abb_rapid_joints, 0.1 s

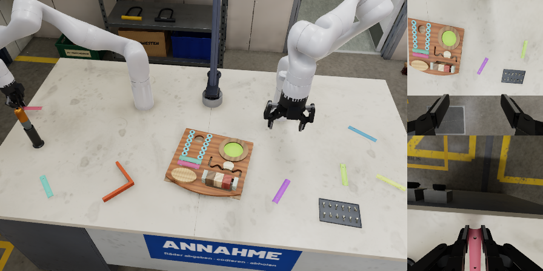R joints -62 54 29 76 -27 60 11, 187 -883 54, 0 4 -100, -100 -8 0, 21. L joints -36 33 -80 79 32 93 141, 473 268 355, 0 0 -100, 0 100 0, 85. Camera 1191 88 1103, -65 -7 -75, -11 99 0
T_ROB_R: MoveAbsJ [-62.3,53.5,29.4,76.1,-27.5,60.1,11.0], vmax, fine, tool0;
T_ROB_R: g_MoveTo 21.1;
T_ROB_L: MoveAbsJ [-36.4,33.0,-79.8,79.5,32.4,93.4,140.7], vmax, fine, tool0;
T_ROB_L: g_MoveTo 85.4;

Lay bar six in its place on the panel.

T_ROB_R: MoveAbsJ [-61.8,52.6,29.6,77.4,-27.2,60.1,11.0], vmax, fine, tool0;
T_ROB_R: g_MoveTo 17.5;
T_ROB_L: MoveAbsJ [-36.5,32.9,-79.8,79.5,32.4,93.3,140.7], vmax, fine, tool0;
